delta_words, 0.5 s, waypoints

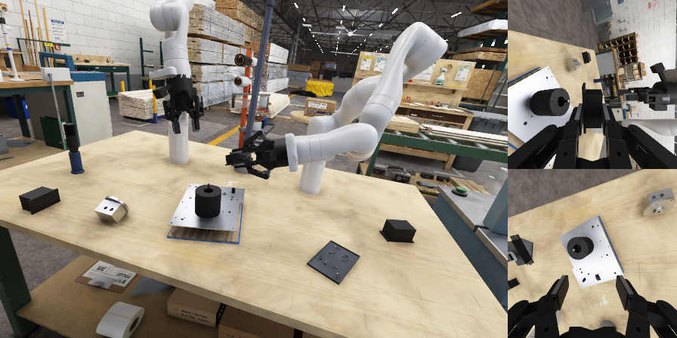R -187 204 756, 20 96 -21, -86 27 43, 69. L -13 245 647, -93 30 20, -24 -93 30, 25. Camera 501, 4 39 92, 99 -10 0

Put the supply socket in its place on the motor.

R right 30 up 10 near 22 tipaway 2 cw 20 tipright 7 L left 14 up 4 away 2 tipnear 1 tipleft 2 close 25
